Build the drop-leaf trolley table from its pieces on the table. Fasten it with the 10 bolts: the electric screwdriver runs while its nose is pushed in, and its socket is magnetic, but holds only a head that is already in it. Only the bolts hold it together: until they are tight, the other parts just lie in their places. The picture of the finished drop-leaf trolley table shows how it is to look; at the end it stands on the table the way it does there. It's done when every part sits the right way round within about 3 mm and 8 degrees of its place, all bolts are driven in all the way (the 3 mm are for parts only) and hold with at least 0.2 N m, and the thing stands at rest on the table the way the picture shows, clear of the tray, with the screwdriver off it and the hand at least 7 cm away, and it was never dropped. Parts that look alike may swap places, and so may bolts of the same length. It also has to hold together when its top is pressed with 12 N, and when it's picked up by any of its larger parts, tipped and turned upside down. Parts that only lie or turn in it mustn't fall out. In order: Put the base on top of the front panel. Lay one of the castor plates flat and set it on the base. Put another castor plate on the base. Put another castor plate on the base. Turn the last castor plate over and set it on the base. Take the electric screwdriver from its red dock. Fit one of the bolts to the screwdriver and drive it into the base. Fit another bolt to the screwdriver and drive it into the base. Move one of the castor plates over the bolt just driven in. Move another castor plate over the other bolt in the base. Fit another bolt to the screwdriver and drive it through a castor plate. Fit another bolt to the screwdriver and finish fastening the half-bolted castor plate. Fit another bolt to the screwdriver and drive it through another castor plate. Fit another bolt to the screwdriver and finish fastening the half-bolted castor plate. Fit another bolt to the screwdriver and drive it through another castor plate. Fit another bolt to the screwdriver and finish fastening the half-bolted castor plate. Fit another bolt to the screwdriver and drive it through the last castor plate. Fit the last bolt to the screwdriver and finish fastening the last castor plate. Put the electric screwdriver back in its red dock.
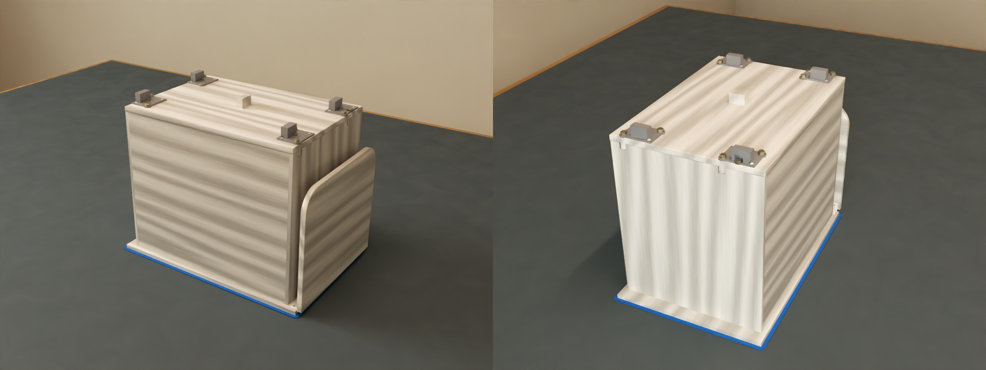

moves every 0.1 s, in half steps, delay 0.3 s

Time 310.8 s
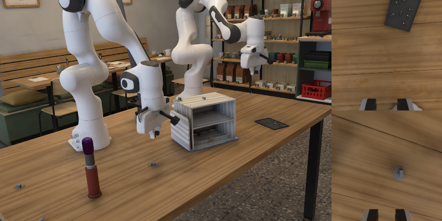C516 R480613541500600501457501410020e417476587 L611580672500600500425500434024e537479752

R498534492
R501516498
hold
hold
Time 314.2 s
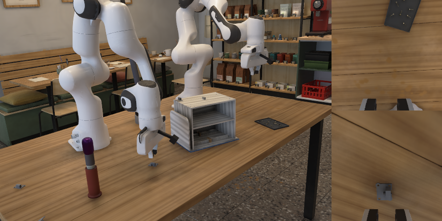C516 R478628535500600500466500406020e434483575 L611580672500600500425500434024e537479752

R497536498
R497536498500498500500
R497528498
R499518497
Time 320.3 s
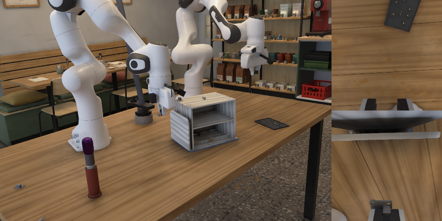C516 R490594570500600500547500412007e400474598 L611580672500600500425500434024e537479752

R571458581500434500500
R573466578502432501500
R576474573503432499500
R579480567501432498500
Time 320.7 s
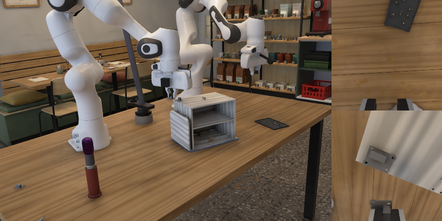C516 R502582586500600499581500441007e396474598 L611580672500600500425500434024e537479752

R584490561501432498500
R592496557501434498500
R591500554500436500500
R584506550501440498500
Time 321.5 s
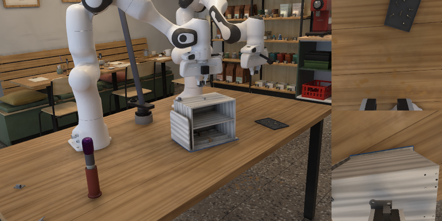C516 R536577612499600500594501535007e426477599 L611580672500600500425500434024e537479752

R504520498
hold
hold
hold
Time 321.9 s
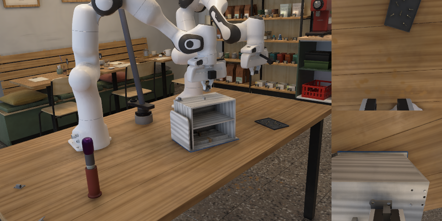C516 R541584615499600500589500545007e435480600 L611580672500600500425500434024e537479752

R500500500
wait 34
R500504500
R500512500
R498520499
R499522497
R501518498
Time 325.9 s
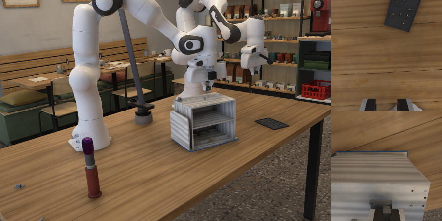C516 R541584615500600500590500544007e435480600 L611580672500600500425500434024e537479752

R500512500
R499506502
R499504502500498500500
hold
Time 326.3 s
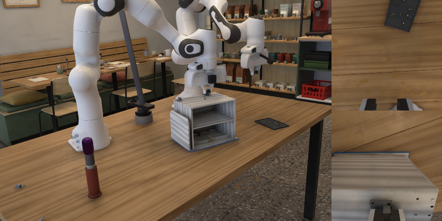C516 R541589614500600500590500544007e437481600 L611580672500600500425500434024e537479752

hold
hold
hold
hold
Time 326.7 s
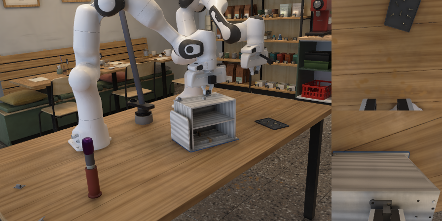C516 R541589614500600500589500545007e437481600 L611580672500600500425500434024e537479752

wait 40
R497504501500500500514
R497504501500500500511
hold
hold
hold
R501490498
R501478498
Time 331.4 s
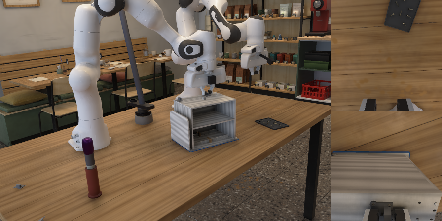C516 R541589614500600500589500545018e437481600 L611580672500600500425500434024e537479752

R495464492500504500500
R486460485502508501505
R470470464502514501500
R454488445500520500500
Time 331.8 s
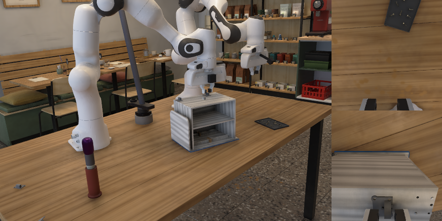C516 R541587614500600500589500545018e437481600 L611580672500600500425500434024e537479752

R440500428500526500497
R433502421500530500500
R429502416499532502500
R429502416499534502500
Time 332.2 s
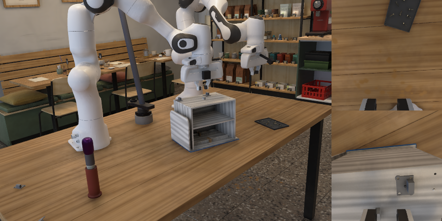C516 R533582605500600500594500534023e428478598 L611580672500600500425500434024e537479752

R429500419499534502500
R428498421500532500500
R428496421499532502500e438498491
R427496420499534502500
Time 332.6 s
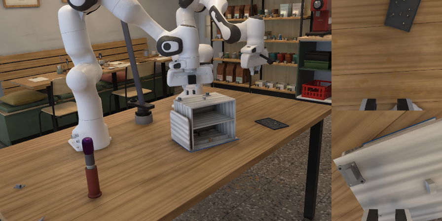C516 R518582588500600500600500510020e415475596 L611580672500600500425500434024e537479752

R425500419501534503500
R423506418499532502500
R420510420499532502500
R417512423499534502500
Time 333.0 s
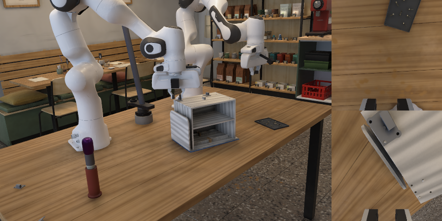C516 R503581571501600500599499485020e402474595 L611580672500600500425500434024e537479752

R417512428499534502500
R419510429499534502500
R420510432499534502500
R417510437499534502500
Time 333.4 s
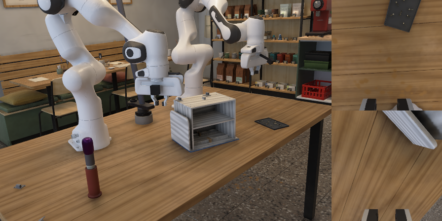C516 R485584555500600501592500461020e391475596 L611580672500600500425500434024e537479752

R415512440499534502500
R415512440499534502500
R411516443499534502500
R405520444497534501500
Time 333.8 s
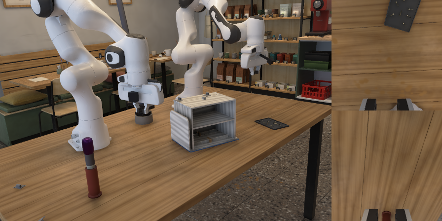C516 R468586541501600501580500440020e384477600 L611580672500600500425500434024e537479752

R402526449499534502500
R402528454499534502500
R400530457499534502500
R401528460499532502500
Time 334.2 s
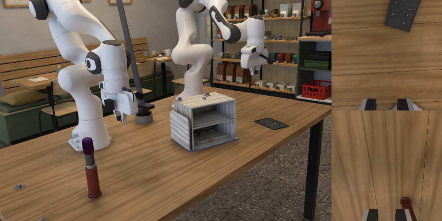C516 R448590529501600501562500422020e381478605 L611580672500600500425500434024e537479752

R399528463498532503500
R398528468498532503500
R398532472499532502500
R398538472499532502500
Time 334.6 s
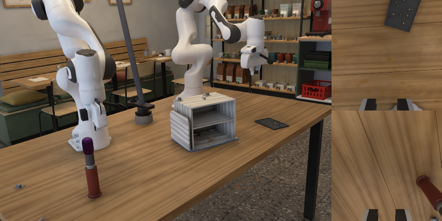C516 R428596521501600501541501409020e383478607 L611580672500600500425500434024e537479752

R397540474499532502500
R397536474499532502500
R396532476498532503500
R393532476500532504500
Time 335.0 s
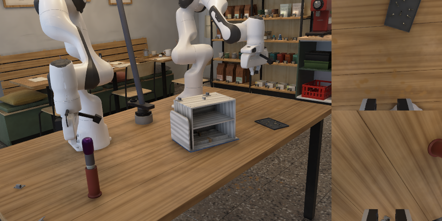C516 R406603515501600501518501402020e387476603 L611580672500600500425500434024e537479752

R393532476501530503500
R394532475499530502500
R395532473498532503500
R394534470500532504500e555524391
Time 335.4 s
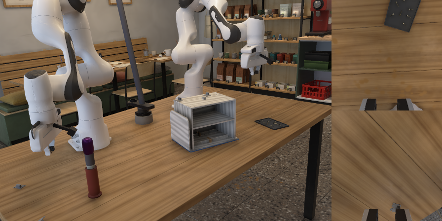C516 R384610511501600501495501400020e391475591 L611580672500600500425500434024e537479752

R411544473501526503500
R435558480499518502500
R465558489499512502500
R484548495
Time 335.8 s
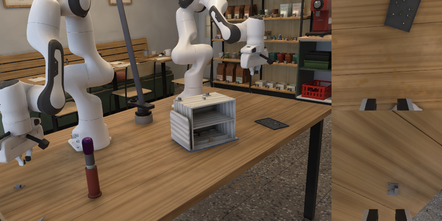C516 R363617506501600500472500404020e399478572 L611580672500600500425500434024e537479752

R497528498
R500512500
R501502498
hold
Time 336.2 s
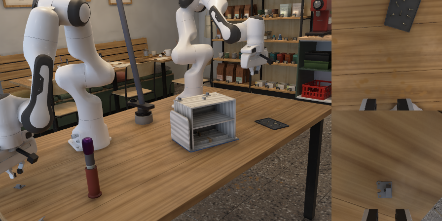C516 R356628504501600500465500406020e402486554 L611580672500600500425500434024e537479752

hold
hold
hold
hold
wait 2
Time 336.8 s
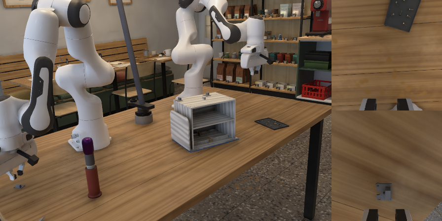C516 R356628504500600500466500406020e402487553 L611580672500600500425500434024e537479752

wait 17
R500502500
R498510499
R498522499
R501534498
R501538498
R500534500
R499522502
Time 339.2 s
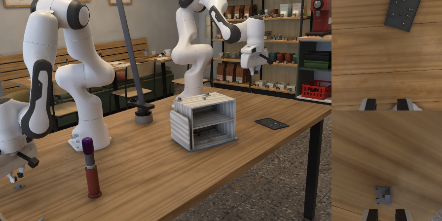C516 R356631504500600500466500406020e402488551 L611580672500600500425500434024e537479752

R500510500
hold
hold
R499500502500500500480
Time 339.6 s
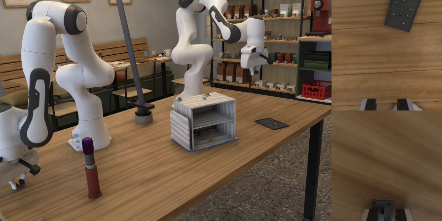C516 R356638504500600500466500406020e400493545 L611580672500600500425500434024e537479752

hold
hold
hold
hold
hold
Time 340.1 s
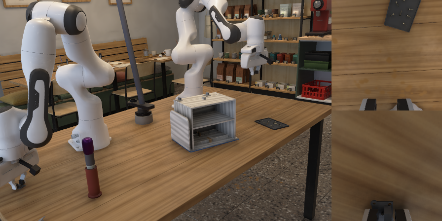C516 R356638504500600500466500406012e400493545 L611580672500600500425500434024e537479752

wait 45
R500496500
R500484500
R506470501500496500500
R523454504500490500500
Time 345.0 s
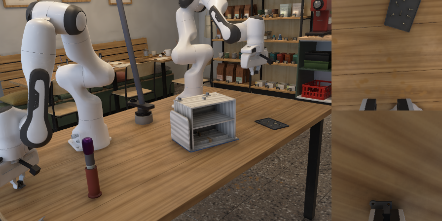C516 R356638504500600500466500406007e400493545 L611580672500600500425500434024e537479752

R548448510502484501500
R575454514500474500500
R593466523500466500500
R600472527500462500500
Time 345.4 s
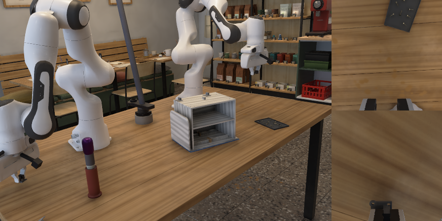C516 R359630505500600500470500405007e402489550 L611580672500600500425500434024e537479752

R602474528502462501500
R603474526500462500500
R602470523501462498500
R604468524501462498500
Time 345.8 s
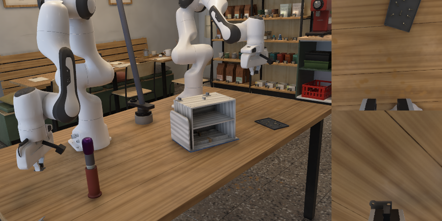C516 R379623509500600500495500400007e405480566 L611580672500600500425500434024e537479752

R605466527501462498500
R603466530499462497500
R601468534499462497500
R600470538501462498500
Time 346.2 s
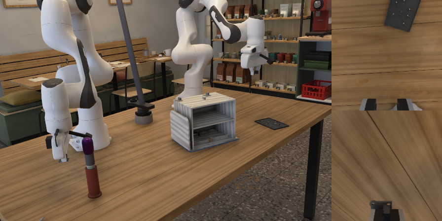C516 R401617514499600500523500403007e399476580 L611580672500600500425500434024e537479752

R600470538501462498500
R600470536501462498500
R602472532503462499500
R604472536503462499500
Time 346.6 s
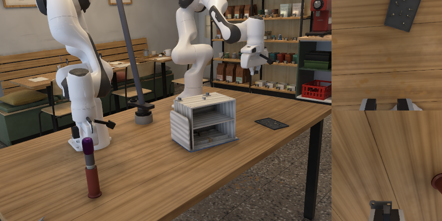C516 R423611522499600499549500413007e394475592 L611580672500600500425500434024e537479752

R604472540501462498500
R599470540501462498500
R595472540501462498500
R594470542501462498500
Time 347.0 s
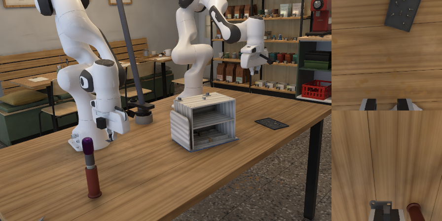C516 R444605530499600500571501430007e392475596 L611580672500600500425500434024e537479752

R594472546501462498500
R594470549503462499500
R596470554503462499500
R596466554501462498500
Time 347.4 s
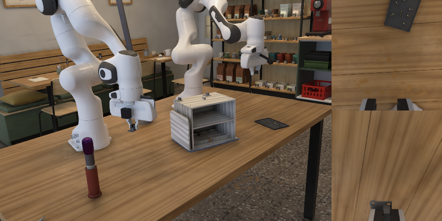C516 R464599539499600499588500452007e392475595 L611580672500600500425500434024e537479752

R591466554501462498500
R591466558503462499500
R592466561503462499500
R594468560501462498500
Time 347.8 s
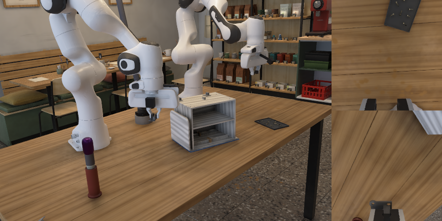C516 R484592550499600499598500479007e396475593 L611580672500600500425500434024e537479752

R595472556501462498500
R593474559501462498500
R587474561501464498500
R586472563501464498500
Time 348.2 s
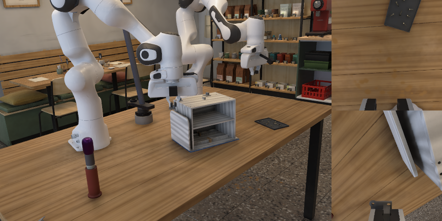C516 R503586562500600500600500507007e404474592 L611580672500600500425500434024e537479752

R580478557500466500500
R565496548500474500500
R545516534501482498500
R523528516501490498500
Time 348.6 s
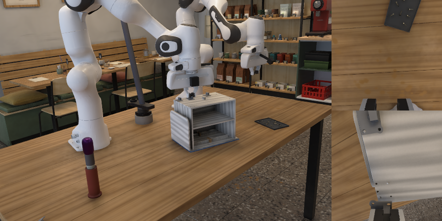C516 R522580575500600500594500534007e416475593 L611580672500600500425500434024e537479752

R509528505
R502518501
hold
hold
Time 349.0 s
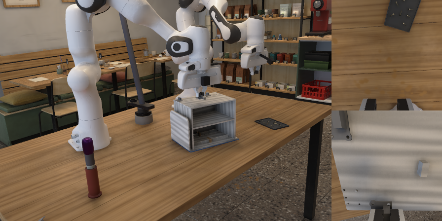C516 R530583581499600500589500545007e425477594 L611580672500600500425500434024e537479752

hold
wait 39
R500504500
R500512500
R497518501
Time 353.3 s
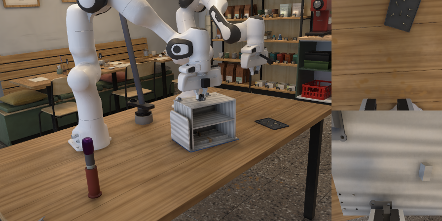C516 R530585581500600500589500545007e426477594 L611580672500600500425500434024e537479752

R497518501
R500512500
R503510499
hold
